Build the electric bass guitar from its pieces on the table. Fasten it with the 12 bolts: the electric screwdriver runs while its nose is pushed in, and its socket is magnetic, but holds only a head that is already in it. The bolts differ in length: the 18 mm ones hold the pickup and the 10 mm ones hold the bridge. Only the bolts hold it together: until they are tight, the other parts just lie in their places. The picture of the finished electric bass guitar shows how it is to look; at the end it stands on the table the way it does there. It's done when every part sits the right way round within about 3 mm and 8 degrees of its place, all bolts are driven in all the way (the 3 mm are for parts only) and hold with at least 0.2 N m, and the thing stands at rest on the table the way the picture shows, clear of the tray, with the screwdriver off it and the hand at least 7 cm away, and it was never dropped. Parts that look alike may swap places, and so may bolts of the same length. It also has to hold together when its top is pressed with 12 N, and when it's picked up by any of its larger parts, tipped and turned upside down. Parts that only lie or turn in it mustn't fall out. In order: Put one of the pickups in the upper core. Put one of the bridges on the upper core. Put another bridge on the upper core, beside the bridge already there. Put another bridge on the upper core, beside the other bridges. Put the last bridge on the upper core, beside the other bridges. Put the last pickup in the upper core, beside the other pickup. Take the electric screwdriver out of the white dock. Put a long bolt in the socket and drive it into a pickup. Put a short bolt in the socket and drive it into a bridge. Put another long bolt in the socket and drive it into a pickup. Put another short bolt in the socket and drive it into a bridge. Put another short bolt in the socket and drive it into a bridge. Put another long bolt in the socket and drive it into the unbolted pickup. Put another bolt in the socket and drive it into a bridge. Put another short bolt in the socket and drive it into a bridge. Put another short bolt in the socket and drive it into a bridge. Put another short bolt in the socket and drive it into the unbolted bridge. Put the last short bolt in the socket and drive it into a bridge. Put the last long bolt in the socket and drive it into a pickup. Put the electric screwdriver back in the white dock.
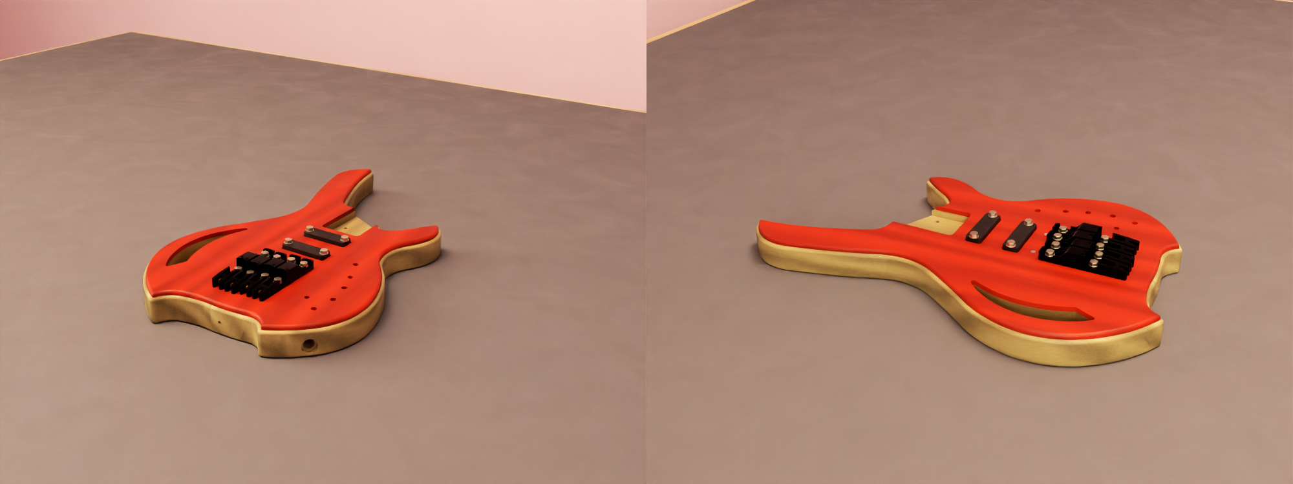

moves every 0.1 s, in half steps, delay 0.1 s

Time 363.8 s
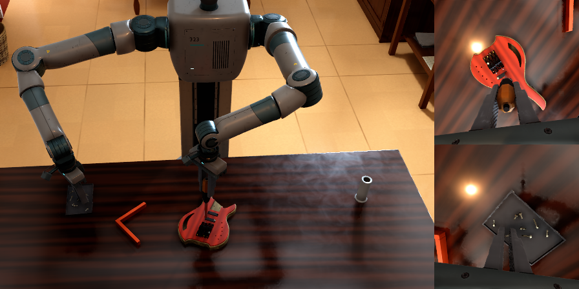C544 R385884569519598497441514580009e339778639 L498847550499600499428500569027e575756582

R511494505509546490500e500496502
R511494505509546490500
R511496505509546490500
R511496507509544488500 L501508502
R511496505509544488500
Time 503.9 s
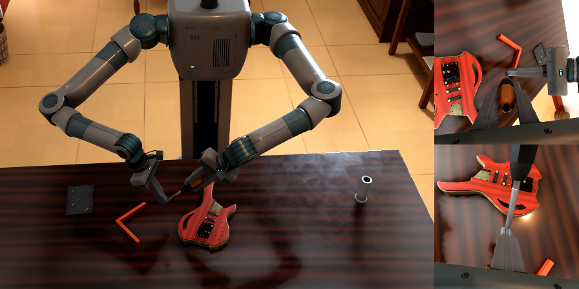C544 R462865553541591490475500403000e365805610 L485835546440578516424438519027e594769586

hold
hold
hold
R501500502
hold
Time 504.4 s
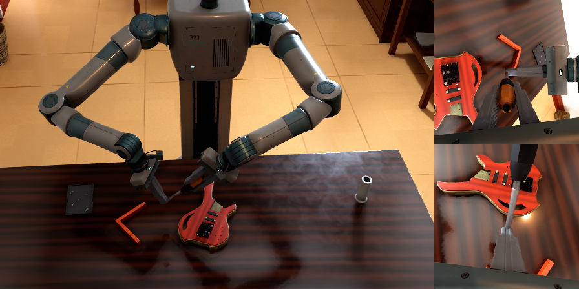C544 R462865553541591490475500403000e365805610 L485835546440578516424437520027e594769586

hold
hold
hold
hold
hold
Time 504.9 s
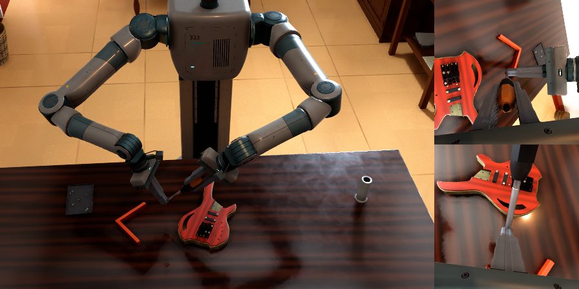C544 R462865553541591490475501403000e365805610 L485835546440578516424437520027e594769586

hold
hold
hold
hold
hold
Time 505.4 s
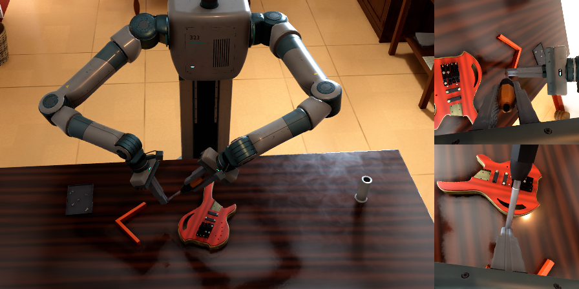C544 R462865553541591490475501403000e365805610 L485835546440578516424437520027e594769586

hold
hold
hold
hold
hold
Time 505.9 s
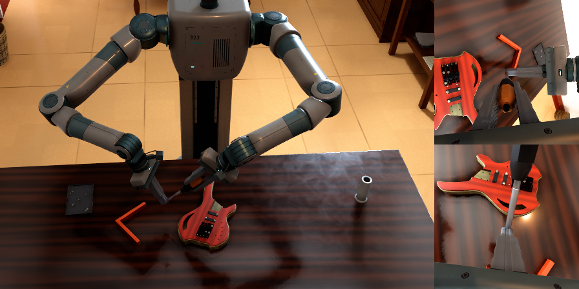C544 R462865553541591490475501403000e365805610 L485835546440578516424437520027e594769586

hold
hold
hold
hold
hold
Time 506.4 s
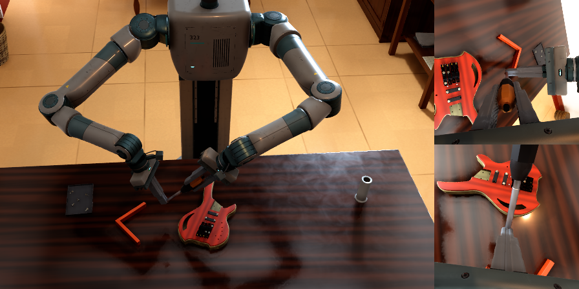C544 R462865553541591490475501403000e365805610 L485835546440578516424437520027e594769586

hold
hold
hold
hold
hold
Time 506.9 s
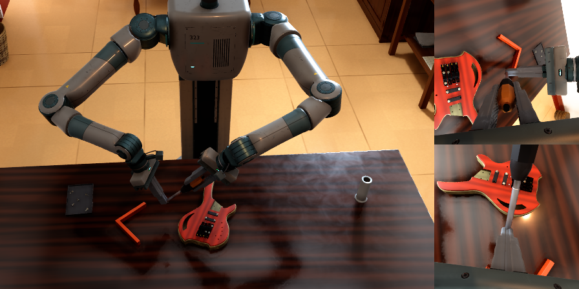C544 R462865553541591490475500403000e365805610 L485835546440578516424437520027e594769586

hold
hold
hold
hold
hold
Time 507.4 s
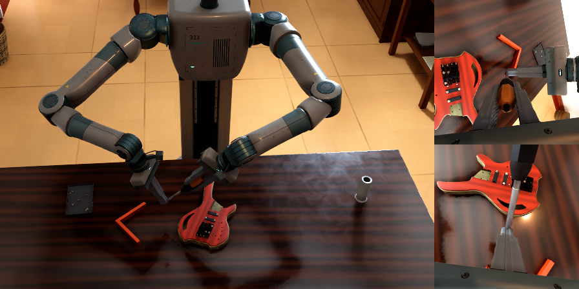C544 R462865553541591490475501403000e365805610 L485835546440578516424437520027e594769586

hold
hold
hold
hold
hold
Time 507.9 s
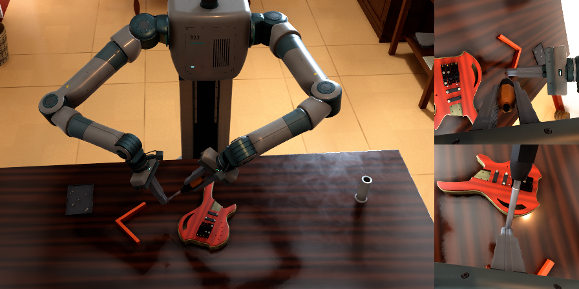C544 R462865553541591490475500403000e365805610 L485835546440578516424437520027e594769586

hold
hold
hold
hold
hold
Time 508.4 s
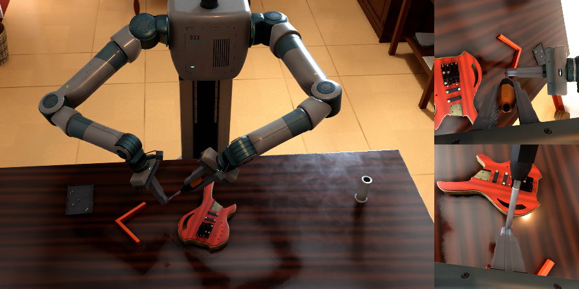C544 R462865553541591490475500403000e365805610 L485835546440578516424437520027e594769586

hold
hold
hold
hold
hold
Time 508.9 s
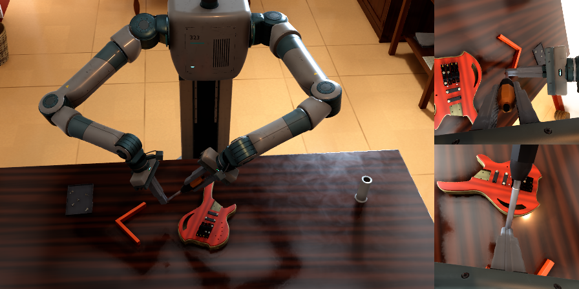C544 R462865553541591490475501403000e365805610 L485835546440578516424437520027e594769586

hold
hold
hold
hold
hold
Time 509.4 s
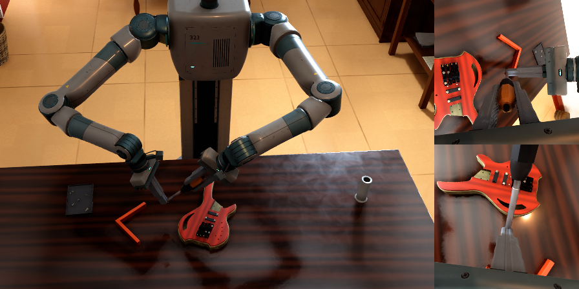C544 R462865553541591490475500403000e365805610 L485835546440578516424437520027e594769586

hold
hold
hold
hold
hold
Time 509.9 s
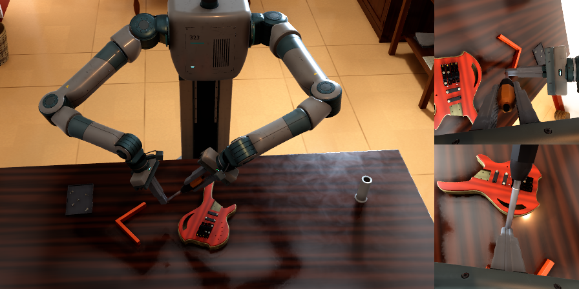C544 R462865553541591490475500403000e365805610 L485835546440578516424437520027e594769586

hold
hold
hold
hold
hold
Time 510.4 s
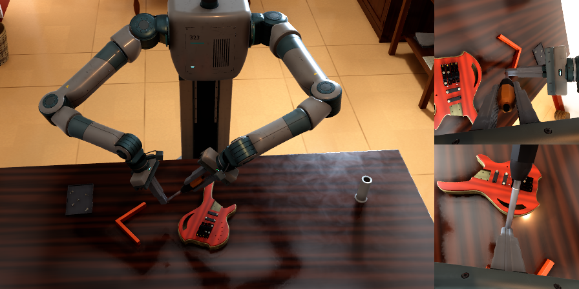C544 R462865553541591490475501403000e365805610 L485835546440578516424437520027e594769586

hold
hold
hold
hold
hold
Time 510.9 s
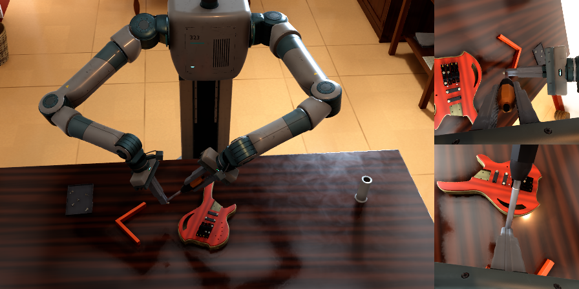C544 R462865553541591490475500403000e365805610 L485835546440578516424437520027e594769586

hold
hold
hold
R501498502500500500514
R501498502500500500509
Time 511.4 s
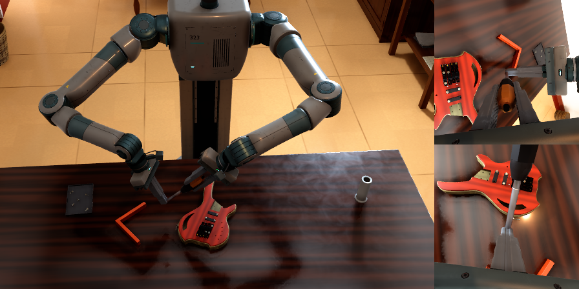C544 R462865553541591490475501403000e365805610 L485835546440578516424437520027e594769586

hold
hold
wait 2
R493490504500502500500 L508492502500500498500
R475476508501504502500 L516480500499500496500
R447466516505508505500 L529470501497500489500
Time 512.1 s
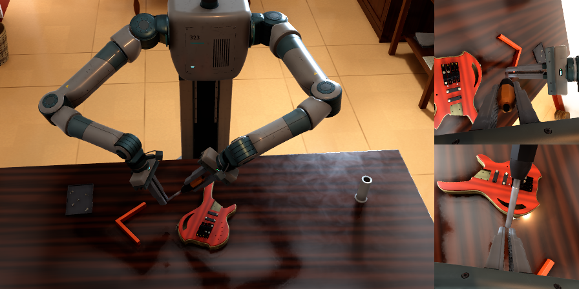C544 R460864553541591490474501403008e364804611 L485834546440579516424438520027e594768586

R411470527508516508500 L537470509492500475500
R382486535513524514500 L541478518490500465500e484414500
R364502540515528516500 L540488529488500458500
R358516541515528516500 L539498532488500456500
R360524539515530516500e447462565 L541508535486500455500
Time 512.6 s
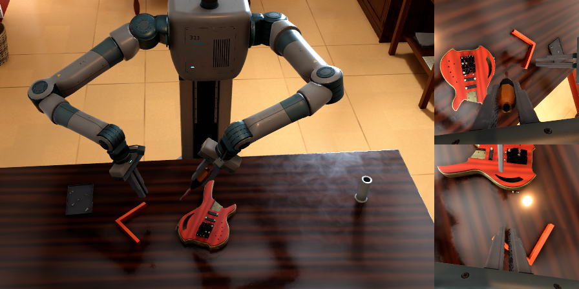C544 R437862560531595492459506409008e352796622 L493831550460591510412459523027e592751586

R363528538514530518500 L540514537489502454500
R363530536514530518500 L539520534489500454500
R364532534512530519500 L532524529488500456500
R361534536512532519500 L524528518489500462500
R363534538512532519500 L516528510491500471500
